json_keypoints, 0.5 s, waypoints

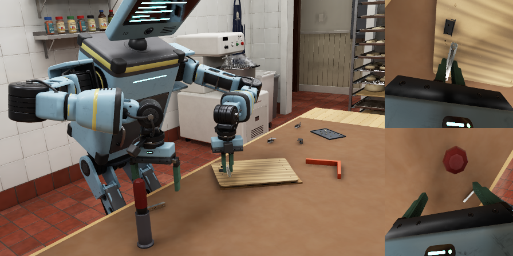R 482 -299 912, 1 0 -100, -90 -43 -1, 110. L 444 88 813, 0 0 -100, 72 69 0, 13. Base. Camera 1190 -922 1352, -64 71 -29, 75 65 -6
{"right": {"points": [480.7, -299.4, 1031.7, 540.2, -271.6, 912.2, 422.9, -326.9, 911.3]}, "left": {"points": [443.5, 87.7, 932.7, 455.5, 99.1, 812.7, 431.8, 76.3, 812.7]}, "base": [0.0, 0.0, 0.000]}

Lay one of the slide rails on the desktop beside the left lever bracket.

{"right": {"points": [480.9, -299.4, 1031.6, 540.2, -271.6, 912.0, 422.9, -326.8, 911.3]}, "left": {"points": [440.2, 84.8, 927.2, 447.2, 91.6, 807.1, 432.8, 77.7, 807.2]}, "base": [-0.1, 0.1, 0.000]}
